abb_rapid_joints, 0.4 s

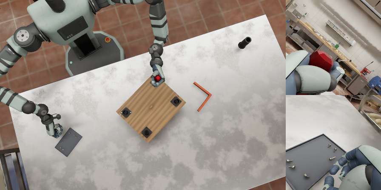R joints 89 81 68 113 34 38 -11, 494 -391 35, 36 34 -87, 61 -79 -6, 0, tips 15 30 91, 15 49 92, 5 36 62, -8 33 55. L joints 130 35 5 105 -63 23 18, 601 158 336, 33 -94 10, -94 -34 -7, 0, tips 31 -55 85, 16 -29 61, 5 -28 60, -7 -25 56. Torso joints 670. Base. Camera 752 14 1418, -13 8 -99, 55 84 0
T_ROB_R: MoveAbsJ [89.1,81.0,68.0,113.3,33.7,38.2,-10.8], vmax, fine, tool0;
T_ROB_R: g_MoveTo 0.0;
T_ROB_R: Set_thumb [14.5,30.5,90.7];
T_ROB_R: Set_index [15.2,48.6,91.8];
T_ROB_R: Set_middle [5.3,36.1,62.1];
T_ROB_R: Set_ring [-8.1,33.5,55.4];
T_ROB_L: MoveAbsJ [130.0,34.8,4.8,104.5,-62.9,23.3,17.8], vmax, fine, tool0;
T_ROB_L: g_MoveTo 0.0;
T_ROB_L: Set_thumb [30.6,-55.1,85.1];
T_ROB_L: Set_index [16.4,-28.8,60.5];
T_ROB_L: Set_middle [4.6,-27.7,59.9];
T_ROB_L: Set_ring [-7.3,-25.0,55.7];
Set_torso [670.4];
Set_base [0.0,0.0,0.0];

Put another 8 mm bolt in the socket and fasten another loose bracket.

T_ROB_R: MoveAbsJ [88.9,80.0,67.9,112.8,33.4,38.5,-10.3], vmax, fine, tool0;
T_ROB_R: Set_thumb [14.6,30.5,90.7];
T_ROB_R: Set_index [15.0,48.5,91.7];
T_ROB_R: Set_middle [5.2,36.1,62.5];
T_ROB_R: Set_ring [-8.2,33.8,55.0];
T_ROB_L: MoveAbsJ [130.2,34.7,4.7,104.6,-62.6,23.3,17.9], vmax, fine, tool0;
T_ROB_L: Set_thumb [28.6,-61.0,81.4];
T_ROB_L: Set_index [18.2,-36.9,44.6];
T_ROB_L: Set_middle [4.1,-37.7,49.0];
T_ROB_L: Set_ring [-8.5,-35.0,42.7];
Set_base [0.1,0.2,0.0];
